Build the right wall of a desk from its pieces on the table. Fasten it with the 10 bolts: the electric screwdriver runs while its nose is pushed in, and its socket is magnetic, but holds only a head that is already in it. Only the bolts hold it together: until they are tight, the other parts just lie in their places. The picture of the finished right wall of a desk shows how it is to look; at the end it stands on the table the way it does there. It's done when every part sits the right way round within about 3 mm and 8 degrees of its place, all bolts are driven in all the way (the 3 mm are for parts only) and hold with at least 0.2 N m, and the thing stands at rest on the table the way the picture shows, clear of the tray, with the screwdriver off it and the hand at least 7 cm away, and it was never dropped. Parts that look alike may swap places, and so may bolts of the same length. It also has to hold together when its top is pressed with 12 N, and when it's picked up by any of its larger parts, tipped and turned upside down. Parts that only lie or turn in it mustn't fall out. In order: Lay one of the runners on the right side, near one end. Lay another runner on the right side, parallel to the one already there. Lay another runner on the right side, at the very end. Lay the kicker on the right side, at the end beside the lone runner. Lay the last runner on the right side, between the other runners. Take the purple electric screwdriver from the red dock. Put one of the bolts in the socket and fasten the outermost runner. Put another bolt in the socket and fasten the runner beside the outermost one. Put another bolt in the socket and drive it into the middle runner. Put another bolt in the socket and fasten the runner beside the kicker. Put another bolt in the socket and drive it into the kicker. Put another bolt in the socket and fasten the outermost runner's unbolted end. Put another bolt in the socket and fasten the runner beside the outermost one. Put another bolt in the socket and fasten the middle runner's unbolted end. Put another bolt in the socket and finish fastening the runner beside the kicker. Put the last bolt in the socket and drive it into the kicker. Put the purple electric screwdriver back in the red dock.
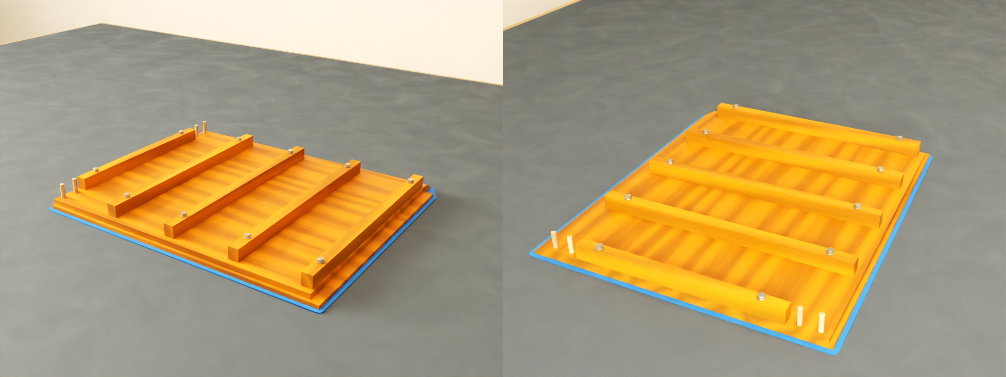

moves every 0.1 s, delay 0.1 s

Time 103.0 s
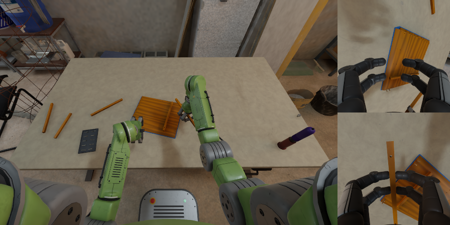C556 R529674361498600493407495462007t518486629i518510628m482511628r482488628e541626290 L457670340499589546501454589031t518524630i518477630m482477630r482524630e447629233 E500556

R513498504503526498500 L477497497475500501500
R512498503503526499500 L478498497475500501500
R512497503503525499500 L480497497477499501500
R511498502502523499500 L485497498482499501500
R509499501502520499500 L491498499490500501500
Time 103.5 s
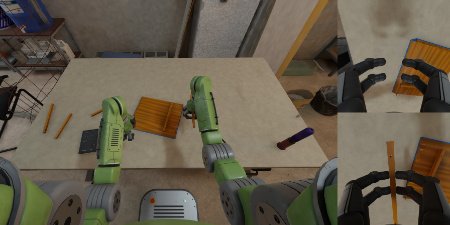C556 R536674362498600499400499508007t518486629i518510628m482511628r482488628e543628289 L446671338499600506501494600031t518524630i518477630m482477630r482524630e449622255 E500556

R507499501501514499500 L496499499496500501500
hold
R501499499500502500500 L500500499
hold
hold
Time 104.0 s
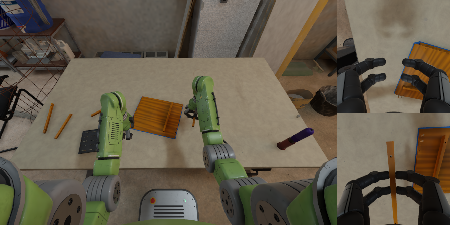C556 R538674363499600500403499525007t518486629i518510628m482511628r482488628e544629289 L445671338498600500501500600031t518524630i518477630m482477630r482524630e449620260 E500556

hold
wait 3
B500501500
B502507500
B505519500
B509533501
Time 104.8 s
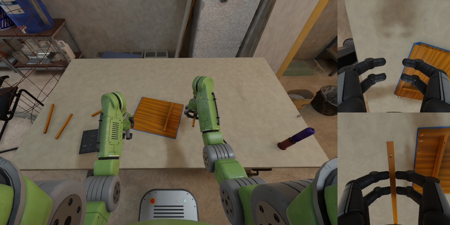C556 R537674363499600500403499525007t518486629i518510628m482511628r482488628e544629289 L444670338497600500501500600031t518524630i518477630m482477630r482524630e448620260 E500556

B512545501
B515553502
B516557502
B516556501
Rr500506497 B514551501
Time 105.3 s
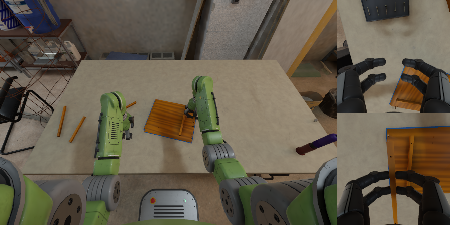C556 R538674363500600500403500525007t518486629i518510628m482511628r482488628e548629288 L445671338498600500501500600031t518524630i518477630m482477630r482524630e453620259 E500556

B512543501
B508532501
B505519500
hold
hold
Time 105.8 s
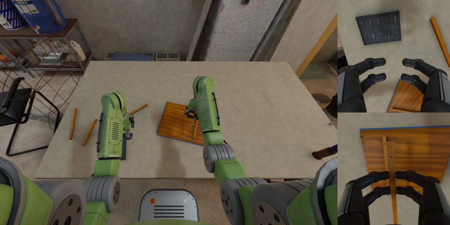C556 R540674363500600500403500525007t518486629i518510628m482511628r482488628e547629288 L446671337498600500501500600031t518524630i518477630m482477630r482524630e451620259 E500556

hold
hold
hold
hold
hold
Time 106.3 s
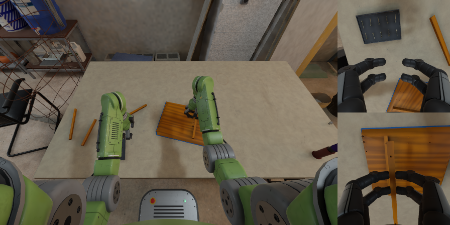C556 R538674363499600500403499525007t518486629i518510628m482511628r482488628e544629289 L444671338498600500501500600031t518524630i518477630m482477630r482524630e448620260 E500556

hold
hold
hold
hold
hold
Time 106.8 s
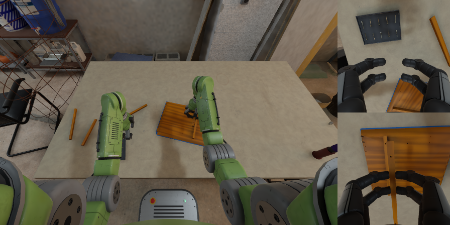C556 R538674363499600500403499525007t518486629i518510628m482511628r482488628e544629289 L444671338498600500501500600031t518524630i518477630m482477630r482524630e449620260 E500556

hold
R498500499
R488507498
R476515498
R465522497
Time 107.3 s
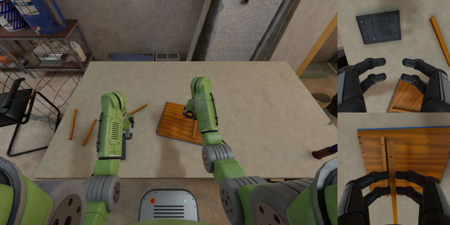C556 R535676363499600500403499525007t518486629i518510628m482511628r482488628e543629289 L444671338498600500501500600031t518524630i518477630m482477630r482524630e449620260 E500556

R459525497
R460526497501500500500
R465525499
R474522499
R482518499
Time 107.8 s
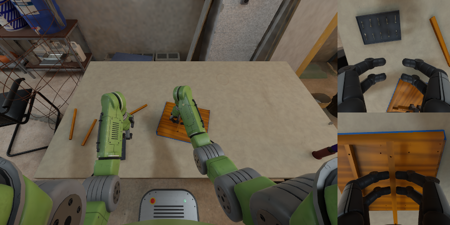C556 R516690362500600499403500525007t518486629i518510628m482511628r482488628e537631289 L445671338498600500501500600031t518524630i518477630m482477630r482524630e449620260 E500556

R490510499
hold
hold
hold
R501499499
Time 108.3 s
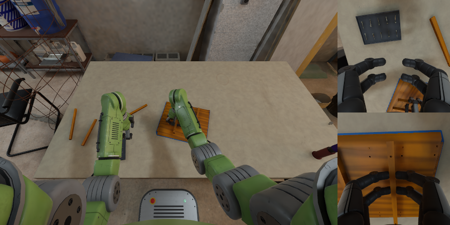C556 R512693362500600500403500525007t518486629i518510628m482511628r482488628e534631289 L445671338498600500501500600031t518524630i518477630m482477630r482524630e449620260 E500556

hold
hold
hold
hold
Rm500495496
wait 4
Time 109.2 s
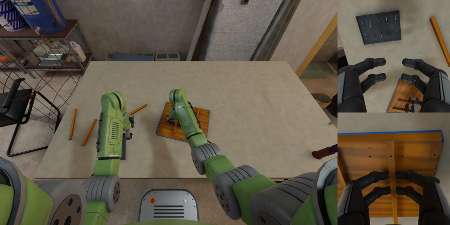C556 R512693362500600500403500525007t518486629i518510628m482511627r482488628e535631289 L445671338498600500501500600031t518524630i518477630m482477630r482524630e449620260 E500556

hold
Rm500495497
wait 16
R499501500
R497502500500501500500
R496502501
R497502501
R497502501m500495498
R496502501500501500500
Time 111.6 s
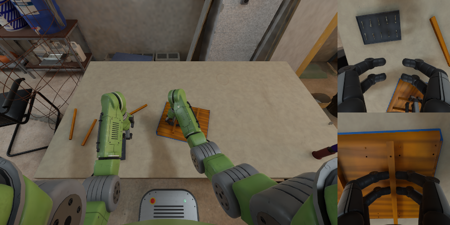C556 R511695363500600500403500526007t518486629i518510628m482511627r482488628e534631290 L445671338498600500501500600031t518524630i518477630m482477630r482524630e449620260 E500556

R496502501
R496502501501501501500m500495497
R497502501
R498502501500501500500
R499503500
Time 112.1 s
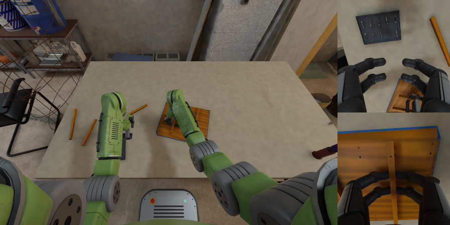C556 R509696364499600500404499527007t518486629i518510628m482511627r482488628e533630291 L445671337498600500501500600031t518524630i518477630m482477630r482524630e449620260 E500556

R499504500
R500505499
R501504499
R501504499
R501503499
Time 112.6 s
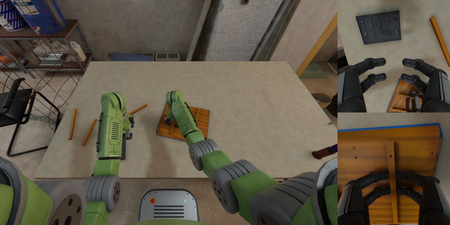C556 R508699364500600500404500528007t518486629i518510628m482511627r482488628e532630292 L445671337498600500501500600031t518524630i518477630m482477630r482524630e449620260 E500556

R501504499m500495498r500506498
R501505499
R500499499500500500500i500497499
hold
hold
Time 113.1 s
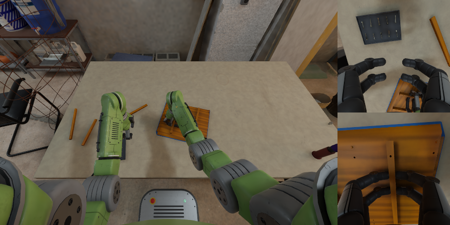C556 R508699365500600500404499528007t518486628i518510628m482511627r482488628e532630292 L445671338498600500501500600031t518524630i518477630m482477630r482524630e449620261 E500556

hold
hold
hold
Ri500496498
hold
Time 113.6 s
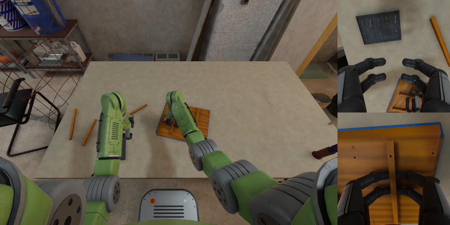C556 R508699364499600500404499528007t518486629i518510628m482511628r482488628e532630292 L445671338498600500501500600031t518524630i518477630m482477630r482524630e449620260 E500556

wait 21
R500499499500501500500
R500498499
R499497500
hold
R499500500
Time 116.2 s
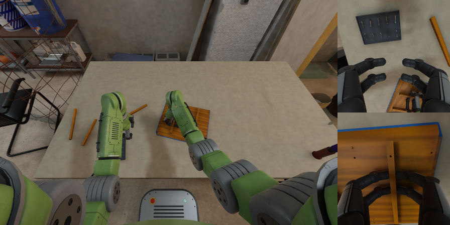C556 R508698364499600500404500528007t518486629i518510628m482511628r482488628e532630292 L445671338498600500501500600031t518524630i518477630m482477630r482524630e449620260 E500556

hold
R500501499
R501502499
R501503499
R501503499
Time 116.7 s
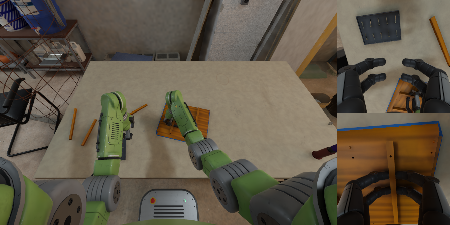C556 R508699365500600500404500528007t518486628i518510628m482511628r482488628e532629292 L445671338498600500501500600031t518524630i518477630m482477630r482524630e449620260 E500556

R501504499
R500500500
hold
R501500499
hold
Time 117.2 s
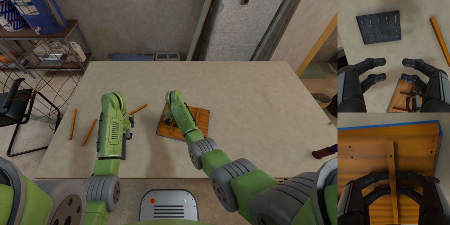C556 R507699365500600500404500529007t518486628i518510628m482511628r482488628e532629293 L445671338498600500501500600031t518524630i518477630m482477630r482524630e449620260 E500556

hold
Rm500494497
hold
hold
R500500499
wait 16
Rt500501500i500497499m500496498r500503499
Rt500501500i500499500m500499500r500501500
Rt500499500i500501500m500501500r500499500
Rt500498500i500502500m500502500r500499500
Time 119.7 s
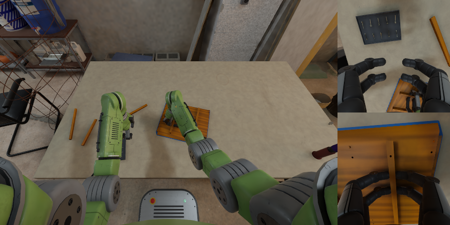C556 R507699365500600500404500528008t518486629i518510628m482511628r482488628e532629293 L445671338498600500501500600031t518524630i518477630m482477630r482524630e449620260 E500556

Rt500497500i500502500m500502500r500498500
Rt500497500i500503500m500502500r500497500
Rt500495501i500507501m500505501r500494501
Rt500494502i500509502m500507502r500492502
Ri500509503m500507503r500493503
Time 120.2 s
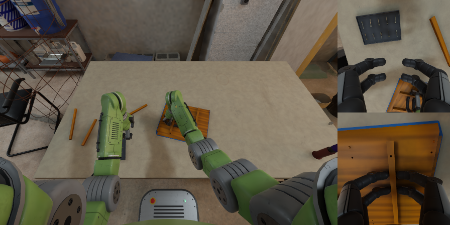C556 R507699365500600500404500528017t518482628i518515628m482515628r482484628e532629293 L445671338498600500501500600031t518524630i518477630m482477630r482524630e449620260 E500556

Rt500496503i500507503m500506503r500494503
Ri500506502m500505502r500495502
Ri500505502m500505502r500495502
Rm500504502r500496502
hold
Rt500500501i500502501m500502501r500498501
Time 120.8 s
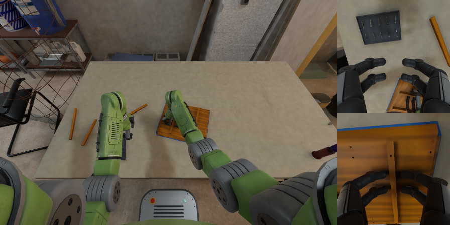C556 R507699365499600500404499528028t518479631i518522630m482521630r482478630e532629293 L445671338498600500501500600031t518524630i518477630m482477630r482524630e449620261 E500556

Rt500503499i500497499m500497499r500503499
Rt500506498i500492497m500492497r500508497
Rt500508496i500489495m500489495r500511495
Rt500506498i500491497m500492497r500508497
Rt500496502i500504503m500505503r500495503
hold
Rt500493503
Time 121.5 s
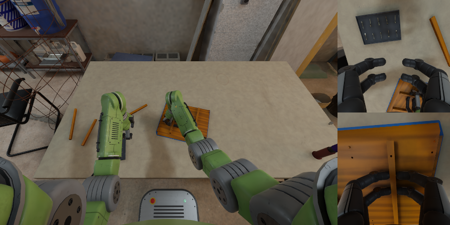C556 R507699365500600500404500528012t518486628i518513627m482513627r482487627e532629293 L445671337498600500501500600031t518524630i518477630m482477630r482524630e449620260 E500556

Rt500495502i500505502m500505502r500495502
Rt500496502m500504502
Rt500497502i500504502m500504502r500497502
Rm500504502r500497502
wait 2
Ri500503501
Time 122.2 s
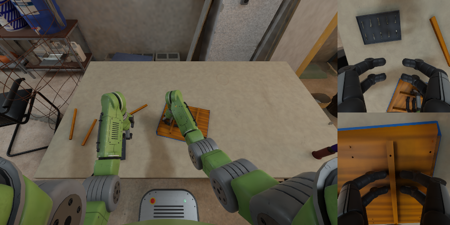C556 R507699365499600500404499528026t518479631i518520631m482520630r482480631e532629293 L445671338498600500501500600031t518524630i518477630m482477630r482524630e449620261 E500556

Rt500499501
hold
Rt500500501
hold
hold
Ri500501501
Rt500500501
hold
Rm500501501
Rm500501502
Ri500500501
hold
Rm500501501
Rt500501500
Rm500501501
Ri500500501
hold
hold
Rm500500501
Ri500499500r500499500
hold
hold
hold
Rt500501499m500501500r500500501
Rr500501500
hold
Rt500499500
hold
hold
Rm500500501
Rr500501501
hold
hold
Rr500501501
hold
Rr500502500
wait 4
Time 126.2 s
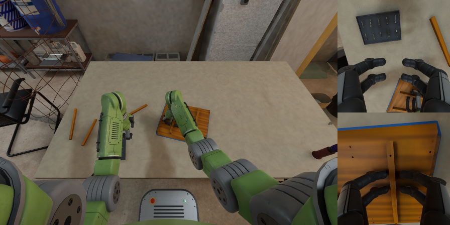C556 R507699365499600501404499528025t518480630i518520630m482520630r482481630e532629293 L445671338498600500501500600031t518524630i518477630m482477630r482524630e449620261 E500556

hold
Ri500501500
Rr500500501
hold
hold
hold
Rr500499500
Rm500499501
Rr500499501
Rr500499501
hold
Rr500499501
hold
hold
Rr500498501
hold
Rm500500501
R502502498
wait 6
Rm500501501r500497501
R501499498 L501505502500493500500
R501494498 L502513507500482500500
R500487498t500499500i500501500m500502501r500497501 L503521513500472500500
R500481500m500501500r500500499 L504526517500465500500
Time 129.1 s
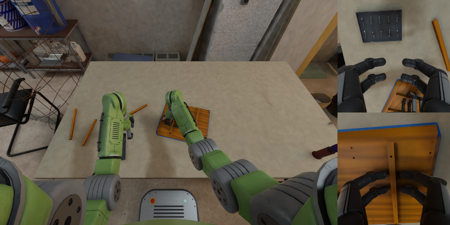C556 R507698364499600500404499528025t518480630i518520630m482521631r482478631e532629292 L445673339498600499489500599031t518524630i518477630m482477630r482524630e449621262 E500556

R500481499t500498500i500502500m500502499r500500499 L505529521500466500500
R501482500t500499500i500501500m500500499r500501499 L505530526501471500500
R501485500t500498500i500502500m500501499r500499500 L505525526501481501500
R501488500i500501500m500501500 L505518522
R501493498 L504509514
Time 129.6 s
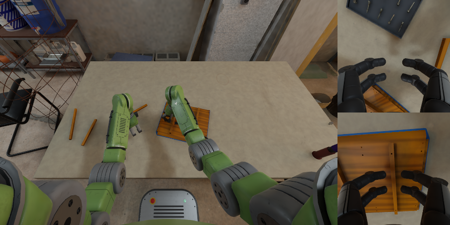C556 R507689365499600501404499529028t518478630i518522631m482522631r482478630e532629292 L447688350498600498441501581031t518524630i518477630m482477630r482524630e449627273 E500556

L502503506
hold
hold
hold
L500499499
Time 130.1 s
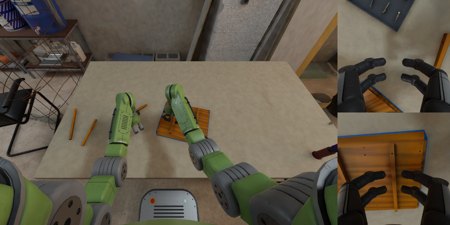C556 R507687364499600500404499528030t518477630i518523631m482523631r482477631e532629292 L448691354498600498440500580031t518524630i518477630m482477630r482524630e449627277 E500556

hold
hold
hold
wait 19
L498500502
L489500510
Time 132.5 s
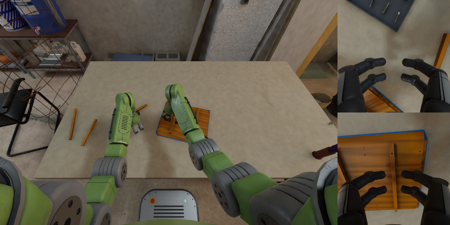C556 R507687364499600500404499528030t518477630i518523631m482523631r482477631e532628292 L447691354498600498440500580031t518524630i518477630m482477630r482524630e449627276 E500556

L480500519
L472500527
L469501531501501500500
L468502532
L469505529501501500500
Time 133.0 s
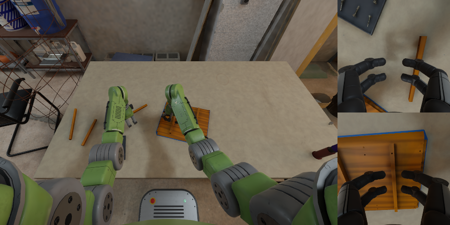C556 R507688364499600500404499528030t518477630i518523631m482523631r482477631e532628292 L435692366498600498441500581031t518524630i518477630m482477630r482524630e446624288 E500556

L474508524
L481512517
L490516509
L497516503
L501510499
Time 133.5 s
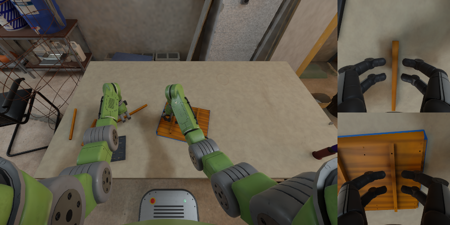C556 R508688364500600500404500528030t518477630i518523631m482523631r482477631e532629291 L425698376499600498441501581031t518524630i518477630m482477630r482524630e440618302 E500556

hold
L501499499
hold
hold
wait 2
L501501498
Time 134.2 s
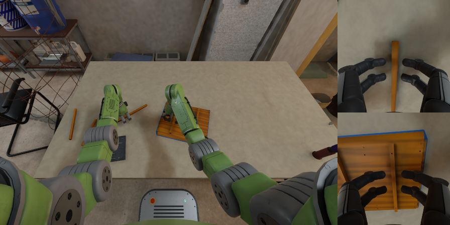C556 R508688364500600500404500528030t518477630i518523631m482523631r482477631e532629292 L425700377498600499441500581031t518524630i518477630m482477630r482524630e439618302 E500556

L501503498
L501503499
L500502499
L500501499
Lt500495500i500503500m500502500r500498500
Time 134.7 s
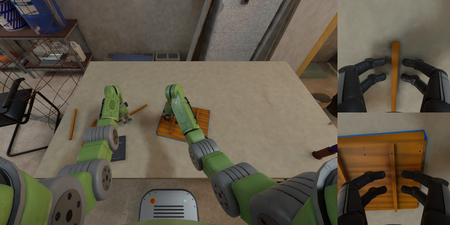C556 R507687364500600500404500528030t518477630i518523631m482523631r482477631e532629292 L425702376498600499441500581031t518524630i518477630m482477630r482524630e439618302 E500556

Lt500493500i500505500m500505500r500496500
hold
Li500505500m500505500r500496500
Lt500503500i500501500m500501500r500500501
Lt500501499i500503499m500503499r500497499
Lt500497498i500507497m500507497r500493497
